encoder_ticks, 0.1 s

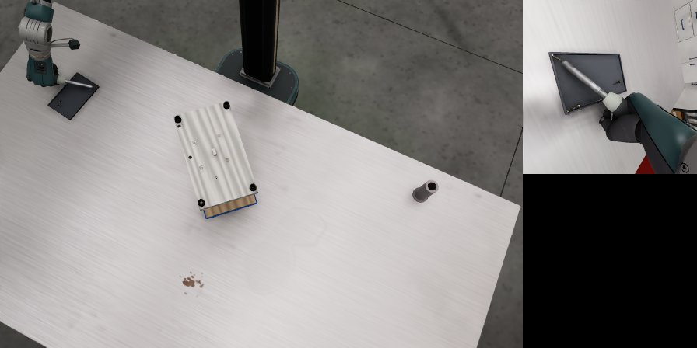R joints 55 69 -80 79 67 -46 -13, 515 -479 12, -18 -42 -89, 86 36 -35, 0, tips 35 64 102, 20 38 67, 5 37 67, -9 34 63, -22 32 59. Torso joints 696. Base. Camera 885 477 1310, -28 -13 -95, -44 90 1
2678,2836,1142,2950,2808,1524,1902,0,35,64,102,20,38,67,5,37,67,-9,34,63,-22,32,59,696,0,0,2048

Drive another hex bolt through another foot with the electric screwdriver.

2642,2868,1150,2974,2821,1648,1864,0,35,65,101,21,45,58,6,45,60,-10,42,56,-22,42,48,696,0,0,2048
